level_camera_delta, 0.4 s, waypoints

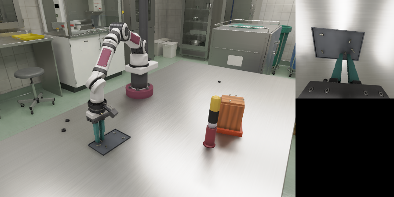R -197 513 706, -5 100 4, -64 0 -77, 13. Camera 530, 0 43 90, 100 0 0

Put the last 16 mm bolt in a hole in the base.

R500481497500495500500
